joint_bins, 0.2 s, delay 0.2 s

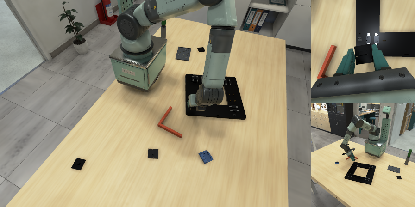R joints 3 55 -27 111 49 56 -5, 350 -118 87, -23 42 -88, 88 48 -1, 43. Camera 394 -654 743, -26 55 -79, 91 42 -1

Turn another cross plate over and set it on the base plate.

136 141 137 119 135 138 132 95
